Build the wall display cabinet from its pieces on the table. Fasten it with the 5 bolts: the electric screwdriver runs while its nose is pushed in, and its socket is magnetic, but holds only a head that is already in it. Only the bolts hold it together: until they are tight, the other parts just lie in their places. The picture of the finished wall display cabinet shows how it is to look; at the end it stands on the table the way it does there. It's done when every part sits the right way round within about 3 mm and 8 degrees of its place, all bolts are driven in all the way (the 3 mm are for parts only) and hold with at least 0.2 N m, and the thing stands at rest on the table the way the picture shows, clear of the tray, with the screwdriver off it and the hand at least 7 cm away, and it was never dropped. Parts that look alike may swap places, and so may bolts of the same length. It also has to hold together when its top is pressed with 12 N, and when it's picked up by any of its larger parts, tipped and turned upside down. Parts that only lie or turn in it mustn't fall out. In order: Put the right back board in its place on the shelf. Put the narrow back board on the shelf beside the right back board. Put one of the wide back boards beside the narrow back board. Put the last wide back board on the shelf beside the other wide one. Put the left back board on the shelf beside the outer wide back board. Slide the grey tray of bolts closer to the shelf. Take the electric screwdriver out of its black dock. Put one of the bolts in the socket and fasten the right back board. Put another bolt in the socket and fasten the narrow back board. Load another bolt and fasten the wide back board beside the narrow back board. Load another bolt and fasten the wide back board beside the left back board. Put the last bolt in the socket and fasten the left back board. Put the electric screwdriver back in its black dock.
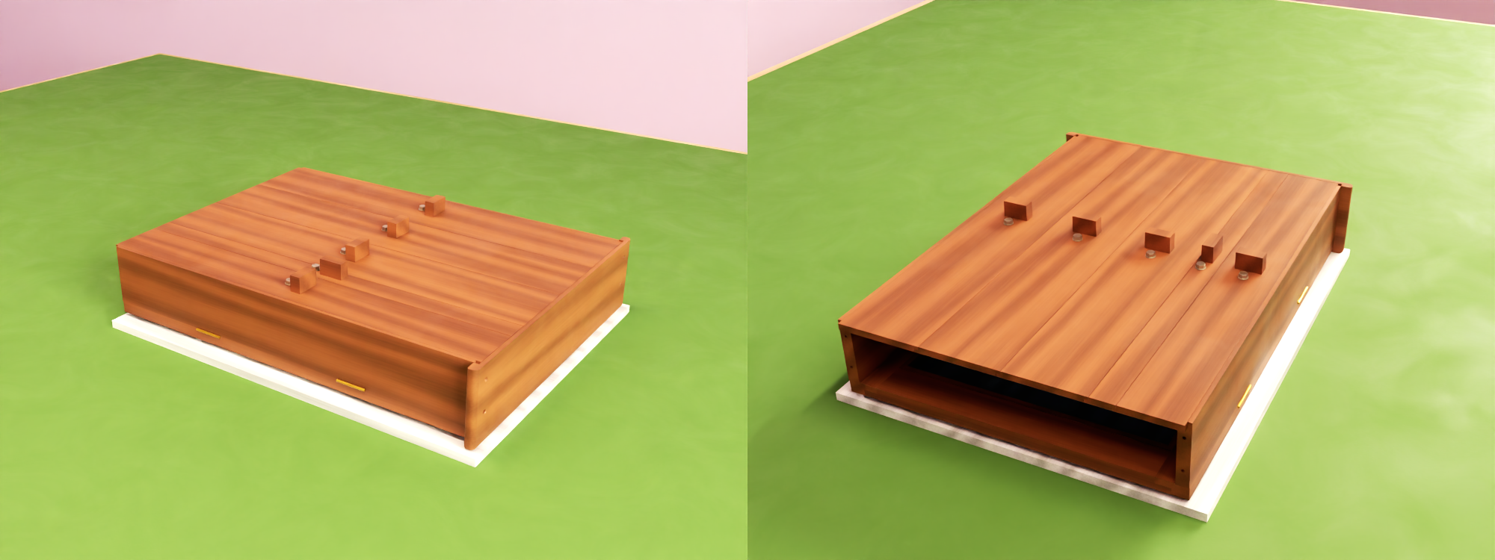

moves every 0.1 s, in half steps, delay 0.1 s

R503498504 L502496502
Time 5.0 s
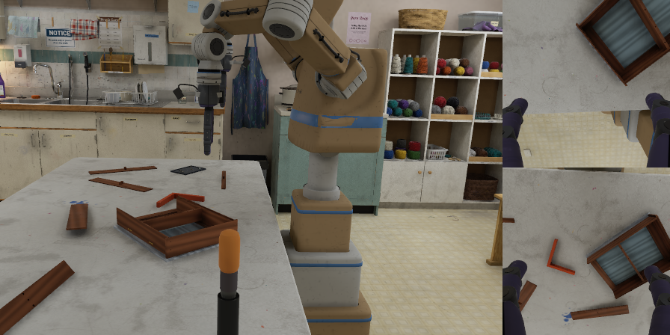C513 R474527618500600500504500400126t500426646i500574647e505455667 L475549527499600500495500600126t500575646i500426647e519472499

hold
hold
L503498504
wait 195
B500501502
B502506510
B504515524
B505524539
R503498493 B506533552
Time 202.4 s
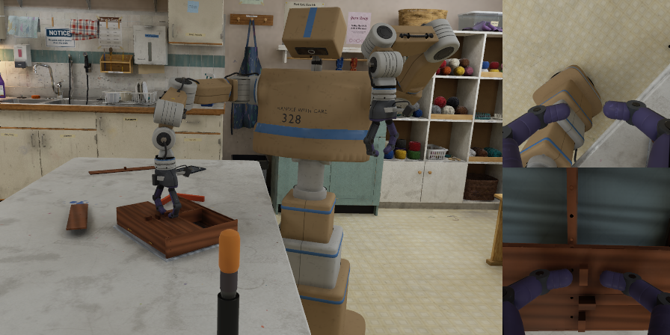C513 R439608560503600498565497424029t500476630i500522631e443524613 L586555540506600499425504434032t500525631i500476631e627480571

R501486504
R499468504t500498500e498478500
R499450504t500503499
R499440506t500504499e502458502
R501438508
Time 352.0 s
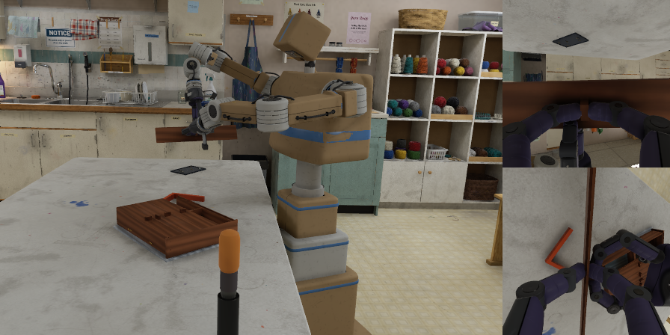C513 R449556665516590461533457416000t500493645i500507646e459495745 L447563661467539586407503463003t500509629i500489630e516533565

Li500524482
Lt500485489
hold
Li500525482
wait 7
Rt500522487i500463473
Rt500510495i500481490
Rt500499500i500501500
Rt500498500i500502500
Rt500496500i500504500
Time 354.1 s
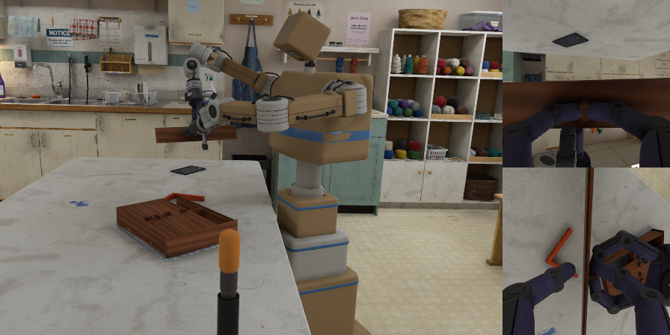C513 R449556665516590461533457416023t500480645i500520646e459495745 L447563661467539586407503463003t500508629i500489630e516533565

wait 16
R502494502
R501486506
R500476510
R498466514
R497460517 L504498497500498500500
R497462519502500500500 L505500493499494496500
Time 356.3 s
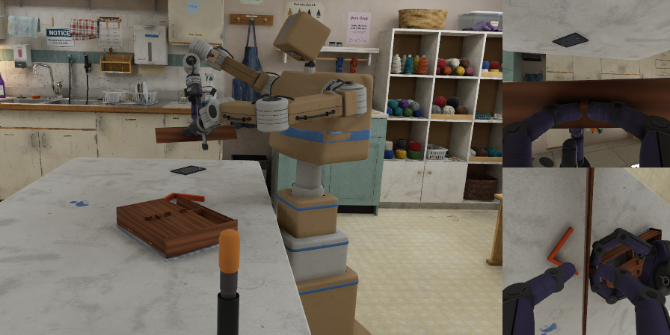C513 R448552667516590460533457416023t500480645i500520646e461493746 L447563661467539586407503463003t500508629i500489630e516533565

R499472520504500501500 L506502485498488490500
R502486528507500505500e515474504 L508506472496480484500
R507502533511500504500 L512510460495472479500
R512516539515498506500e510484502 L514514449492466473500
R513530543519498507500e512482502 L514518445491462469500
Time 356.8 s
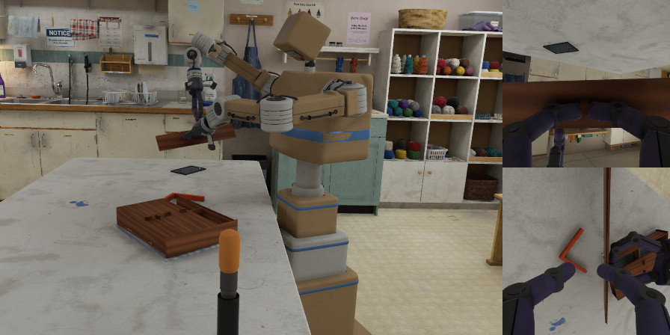C513 R447547674514592465534462414023t500480645i500520646e464488749 L448565655459545579414512450003t500508629i500489630e519532561

R512538551522500509500 L515518441491458467500
R515546556524500510500 L515518441493458467500
R515550558524500510500 L515516443491460467500
R517552558524498510500e498502500 L513516441491458467500e498462500
R518552554524498510500e503494495 L511514442491458467500
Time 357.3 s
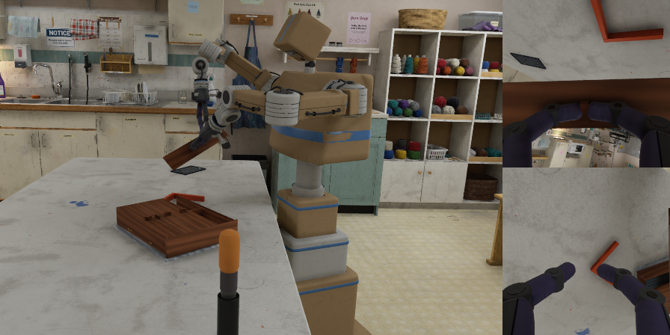C513 R451559689506599485537484408023t500480645i500520646e466486752 L451572637450566556448529419003t500508629i500489630e522527556

R518546548522498509500e505488491 L511516442491458465500
R514532536517500507500 L512516444491458465500
R510520523511500504500 L510514446491460467500
R508510511 L512516444491458467500
L512516448491458465500
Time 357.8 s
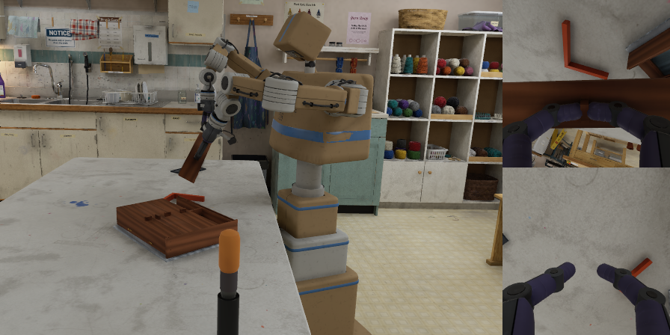C513 R454569699500600499538500408023t500480645i500520646e466485751 L454577622455583534488532406002t500508629i500489630e521519558

L512518448491458465500e481468533
L510522446491458465500e483462537
L510522446491460467500e484462541
L510522444491460467500e483468545
L509516440491460467500e481470549
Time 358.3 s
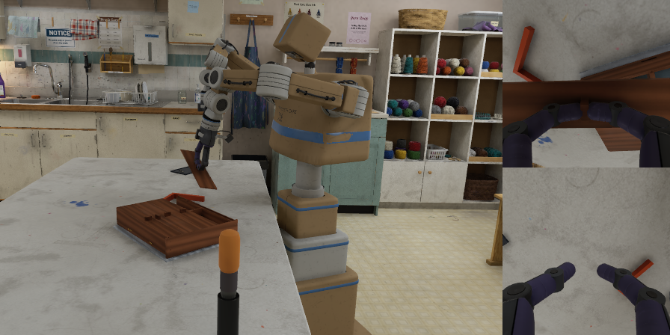C513 R454569699500600500538500408023t500480645i500520646e466486751 L457585606477597512537520409002t500508629i500490630e517511566

L513520437493462469500e481480549
L513522441494466475500e482492543
L512520444493474481500e487498534
L512520446494484489500
L512520446497492492500
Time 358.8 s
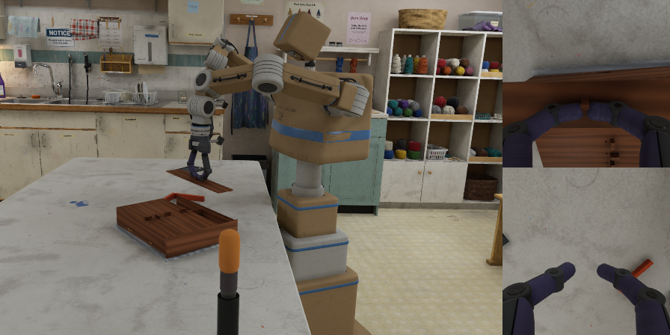C513 R454570700500600500538500408023t500480645i500520646e466485751 L460591590498600502565502424002t500508629i500490630e513506577

L512522448
L510528458
L508534472
L508534487
L507528495
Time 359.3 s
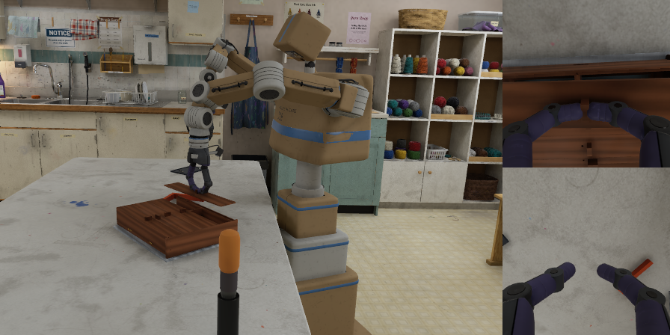C513 R454569699500600500538500408023t500480645i500520646e466485751 L461599579501600501566500425002t500508629i500490630e513510573

L504518497
L504510499
L504504499
L502502498
hold
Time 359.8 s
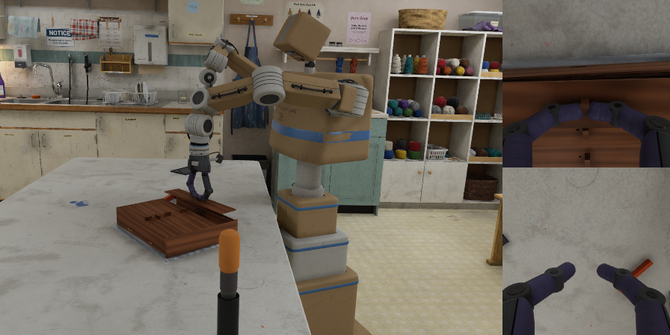C513 R454569699500600500538500408023t500480645i500520646e466485751 L462603578501600501566500425002t500508629i500490630e513514572

hold
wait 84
L504506501502498502500
L503514504504498501500
L500518502504500501500
L500516502
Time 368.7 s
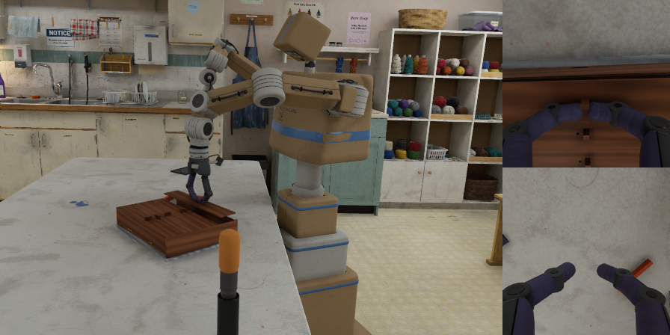C513 R454569699500600500538500408023t500480645i500520646e466485751 L461606579500600503567502426002t500508629i500490630e513515572

L502512502502500502500
L502510502
hold
L504500499
hold
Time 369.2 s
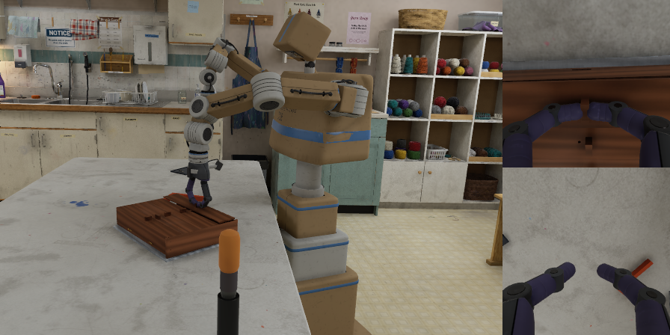C513 R454569699500600500538500408023t500480645i500520646e466485751 L461609579500600504567503426002t500508629i500490630e512518572

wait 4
Li500523483
Lt500489492i500519487
L502498500t500492495i500514491
Lt500494497i500511494
Lt500496497i500509495
L504498501t500496498i500507496
Lt500497498i500506497
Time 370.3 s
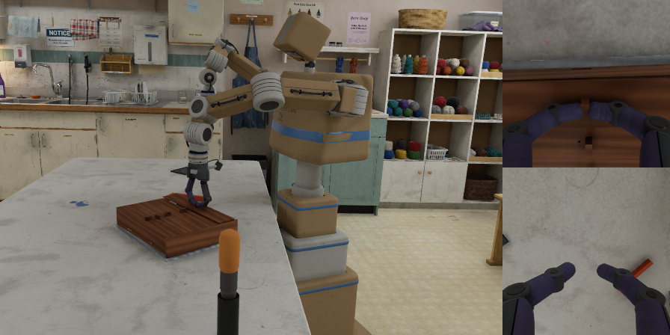C513 R454569699500600500538500408023t500480645i500520646e466485751 L460609579500600504567503426003t500509630i500490630e512518572

L506500499i500505497
L506498497t500497499i500504498
L508498497
L508498497t500498499
L506498497
hold
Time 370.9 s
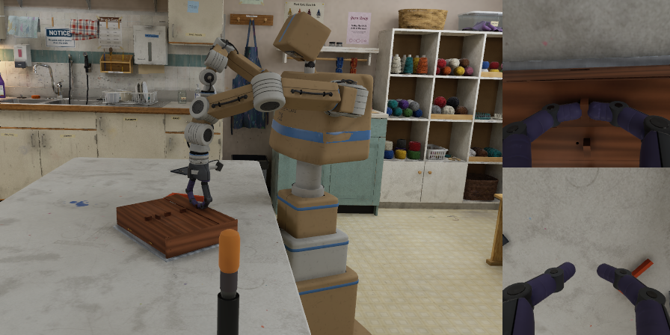C513 R454569699500600500538500408023t500480645i500520646e466485751 L461609579499600504567503426004t500509630i500489631e513518571

L504500497
hold
L504498497
L504498497
hold
L504500497
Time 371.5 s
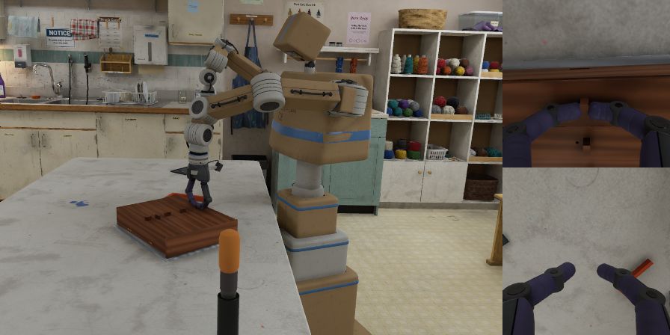C513 R454569700500600500538500408023t500480645i500520646e466485751 L461610578500600504567503426004t500509630i500489631e513518572

hold
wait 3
Li500504498
hold
Le498548500
hold
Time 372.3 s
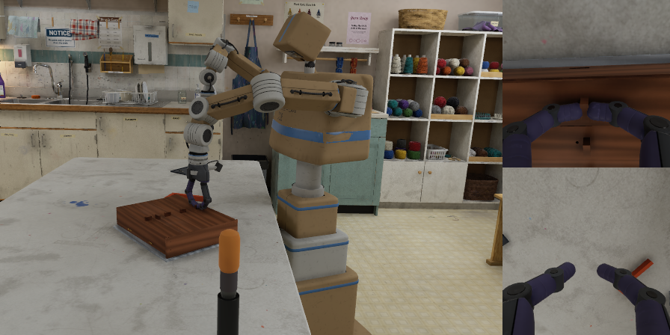C513 R454569700500600500538500408023t500480645i500520646e466485751 L461610578499600504567503426003t500508629i500489630e513519572

hold
hold
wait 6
Li500502500
L506496499t500501500i500499500
Lt500503500i500498500
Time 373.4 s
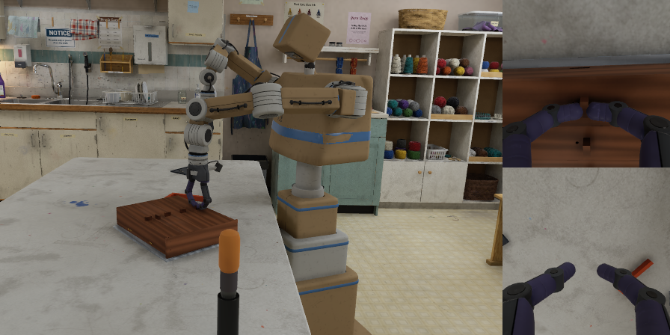C513 R454569700500600500538500408023t500480645i500520646e467486751 L460610578499600504567503426003t500508629i500489630e513524571

Lt500505500i500496499e500492502
Re497500494 L504496501t500513502i500488500
Lt500513500
L502488502t500510500
L504486501
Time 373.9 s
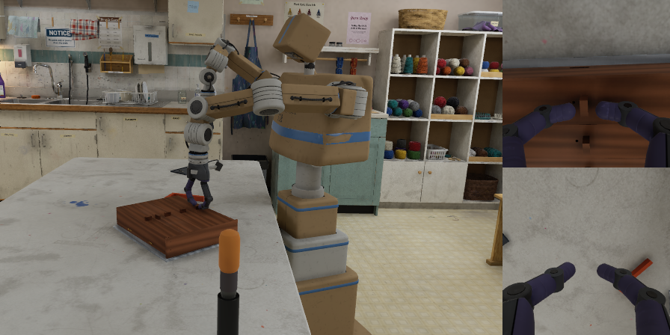C513 R454569699500600500538500408023t500480645i500520646e467486751 L461609578499600504567503426024t500520630i500480630e513522571

R502496500 L502464502
L506448501e504462499
L508440501
L508440499e505456505
L504454499
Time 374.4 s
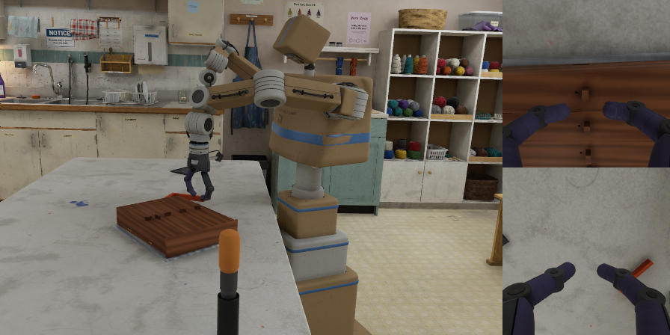C513 R454569700500600500538500408023t500480645i500520646e467487752 L461600578499600504567503426032t500525630i500476631e514515570

hold
hold
hold
hold
hold
hold
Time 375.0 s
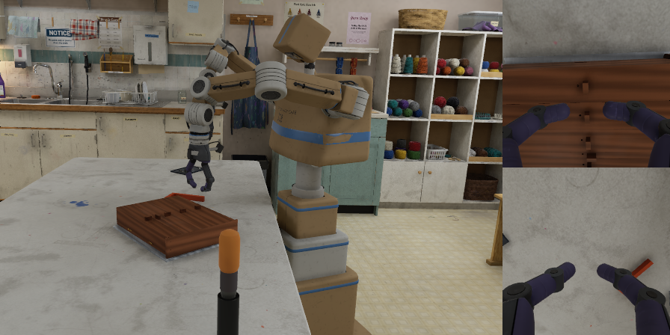C513 R454569699500600500538500408023t500480645i500520646e467486751 L461595578500600504567503426032t500525630i500476631e515510571

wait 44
B500499499
B498492495
B495480488
B491467480
L502494510 B488456474
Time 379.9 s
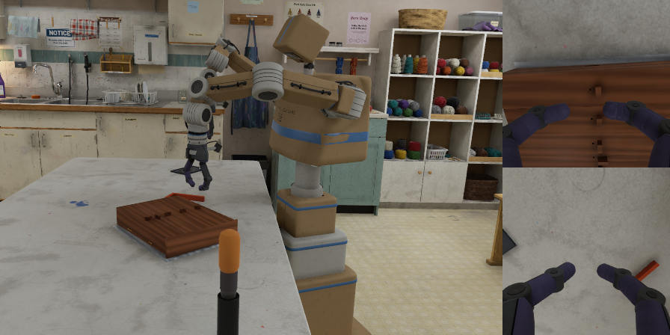C513 R454569707500600500536500407023t500480645i500520646e468486757 L458595585500600505565504424032t500525630i500476631e512510575

B486449470
B486449469
B487452471
B489460476
B492473483
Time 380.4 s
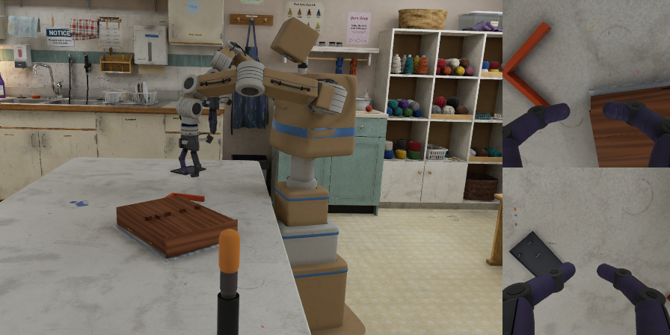C513 R455569742500600500527500404023t500480645i500520646e475486791 L448595621500600504557503418032t500524630i500476631e500510606

B496487491
hold
hold
hold
hold
